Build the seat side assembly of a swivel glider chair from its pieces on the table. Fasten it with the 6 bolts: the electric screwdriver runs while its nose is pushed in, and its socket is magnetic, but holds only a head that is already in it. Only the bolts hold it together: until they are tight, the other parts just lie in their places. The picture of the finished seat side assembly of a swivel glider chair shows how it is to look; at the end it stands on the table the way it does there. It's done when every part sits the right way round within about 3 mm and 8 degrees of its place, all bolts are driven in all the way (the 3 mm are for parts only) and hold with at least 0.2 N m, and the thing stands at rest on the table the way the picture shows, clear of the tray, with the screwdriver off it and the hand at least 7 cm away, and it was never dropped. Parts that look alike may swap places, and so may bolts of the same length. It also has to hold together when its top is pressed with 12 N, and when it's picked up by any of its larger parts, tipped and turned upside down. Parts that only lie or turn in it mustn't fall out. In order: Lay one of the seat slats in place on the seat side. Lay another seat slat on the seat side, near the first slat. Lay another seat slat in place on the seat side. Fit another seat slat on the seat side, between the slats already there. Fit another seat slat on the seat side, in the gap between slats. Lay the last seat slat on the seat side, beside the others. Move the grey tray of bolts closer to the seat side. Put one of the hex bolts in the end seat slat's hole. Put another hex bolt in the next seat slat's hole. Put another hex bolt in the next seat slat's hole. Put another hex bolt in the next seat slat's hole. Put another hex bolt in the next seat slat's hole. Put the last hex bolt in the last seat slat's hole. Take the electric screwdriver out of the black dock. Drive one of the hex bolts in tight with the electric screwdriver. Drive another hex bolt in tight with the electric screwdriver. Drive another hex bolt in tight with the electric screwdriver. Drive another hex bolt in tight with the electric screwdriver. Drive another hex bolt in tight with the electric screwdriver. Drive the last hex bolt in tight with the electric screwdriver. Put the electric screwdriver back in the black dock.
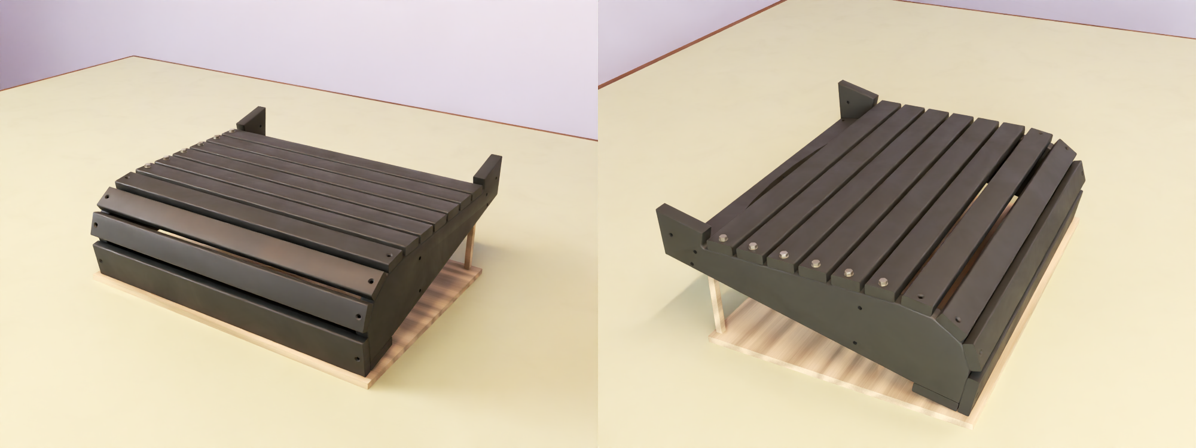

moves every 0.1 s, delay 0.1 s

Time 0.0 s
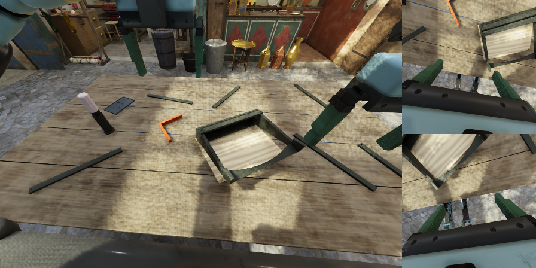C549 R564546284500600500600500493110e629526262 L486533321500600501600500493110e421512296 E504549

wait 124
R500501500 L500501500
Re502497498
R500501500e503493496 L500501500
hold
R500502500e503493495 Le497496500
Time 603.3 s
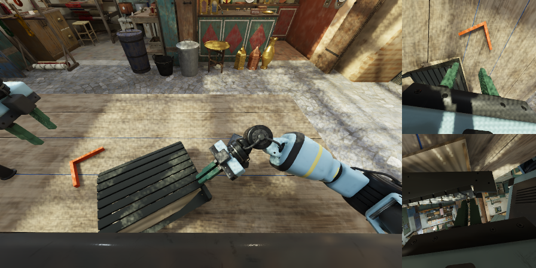C550 R500603289422547459546500411006e609587272 L393573310500600500494500600046e360530240 E500550

R500504500
R500503500
R500503500
R500504500
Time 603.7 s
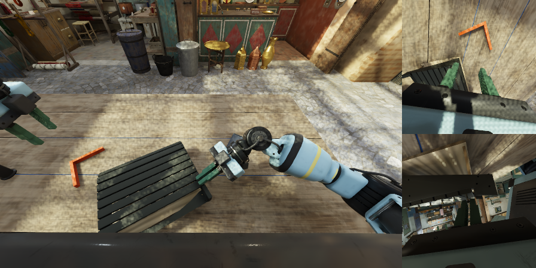C550 R500604288422547459546500411006e609587272 L393573310500600500494500600046e360530240 E500550

R500504500
R500500500
hold
hold
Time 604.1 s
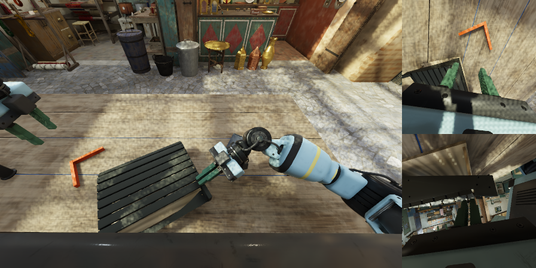C550 R500605288422546459546500411006e609588272 L393573310500600500494500600046e360530240 E500550

hold
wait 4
R500500500500500502500
R500500500497500506500
R501501501495500509500
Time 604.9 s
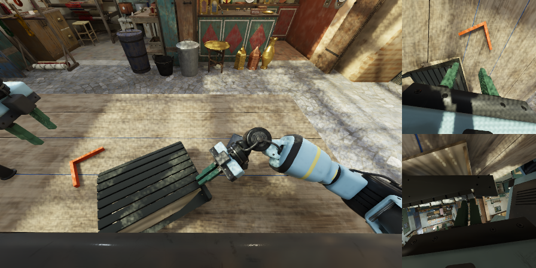C550 R500605288421545459547501411006e609588272 L393573310500600500494500600046e360530240 E500550

R501500501494500511500
R502500501494500512500
R502500501494500511500
R501501500495500509500
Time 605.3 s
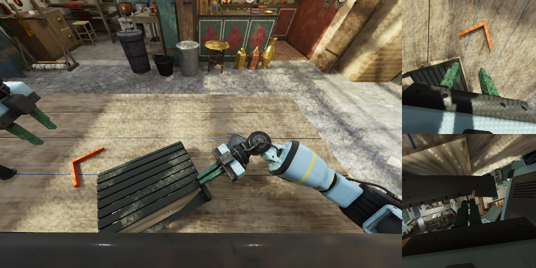C550 R501605289415527455546500411006e609593267 L393573310500600500494500600046e360530240 E500550

hold
R500500500
hold
hold
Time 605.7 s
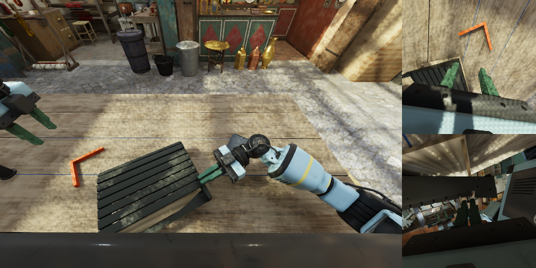C550 R501605289413521455546500411006e608596265 L393573310500600500494500600046e360530240 E500550

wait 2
R500501500499500501500
R500502500499500502500
R500502500
R500502500
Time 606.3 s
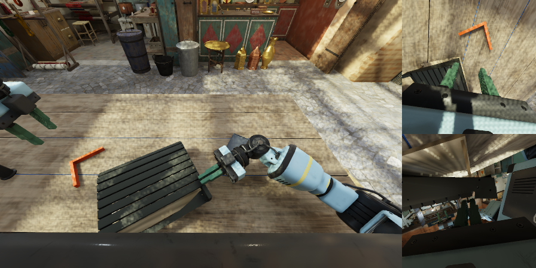C550 R501605289413519454546500411006e608597264 L393573310500600500494500600046e360530240 E500550

R500503500
R500503500
R500503500
R499504500
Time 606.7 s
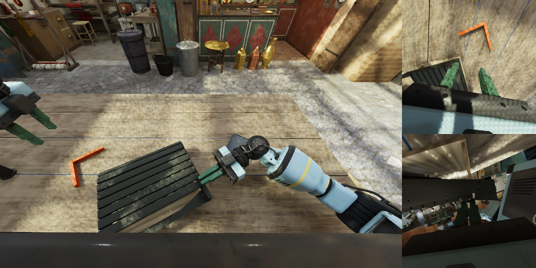C550 R502606289413519454547500412006e608597264 L393573310500600500494500600046e360530240 E500550

R500500500
hold
hold
hold
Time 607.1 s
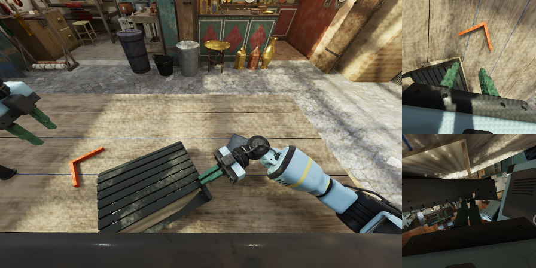C550 R502606289413519454546500411006e608597264 L393573310500600500494500600046e360530240 E500550

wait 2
R499500500500500500515
R499500500500500500505
hold
R501500499
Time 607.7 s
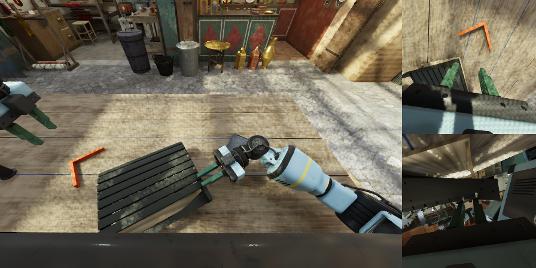C551 R501606289413519455546500411014e608597264 L393573310500600500494500600046e360530240 E500550

hold
hold
hold
hold
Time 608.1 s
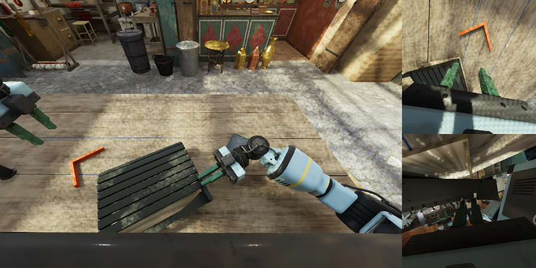C550 R501606289413519454546500411011e608597264 L393573310500600500494500600046e360530240 E500550

hold
hold
hold
hold
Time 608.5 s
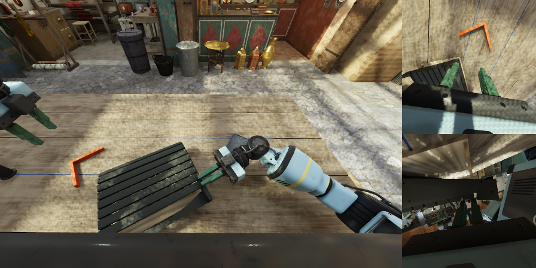C550 R501606289413519454546500411011e608597264 L393573310500600500494500600046e360530240 E500550

hold
hold
hold
hold
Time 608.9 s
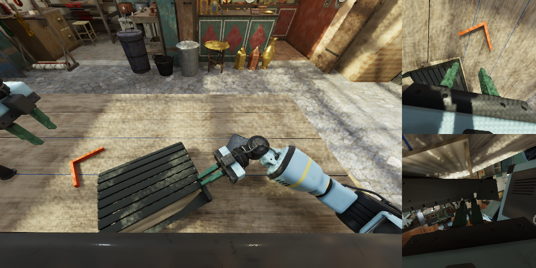C550 R501606289413519454546500411011e608597264 L393573310500600500494500600046e360530240 E500550

hold
hold
hold
hold
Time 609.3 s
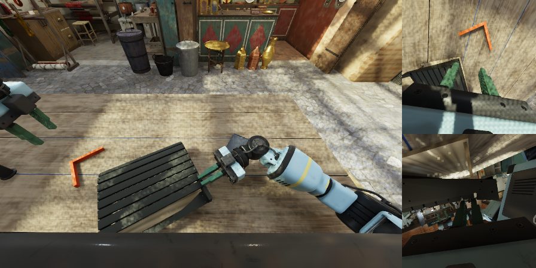C550 R501606289413519454546500411011e608597264 L393573310500600500494500600046e360530240 E500550

hold
hold
hold
hold
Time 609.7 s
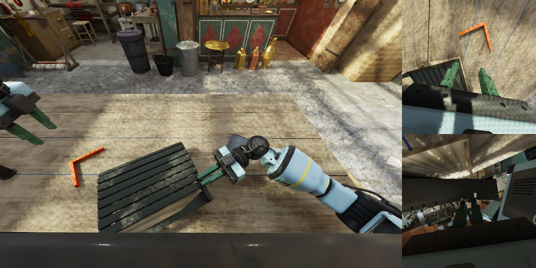C550 R501606289413519454546500411011e608597264 L393573310500600500494500600046e360530240 E500550

hold
hold
hold
hold
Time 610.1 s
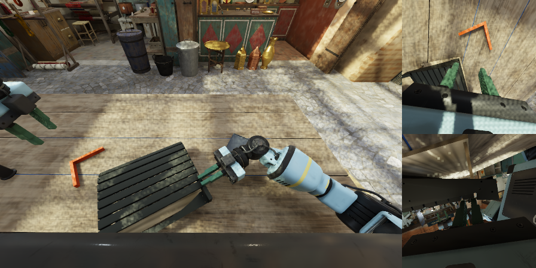C550 R501606289413519454546500411011e608597264 L393573310500600500494500600046e360530240 E500550

hold
hold
hold
hold
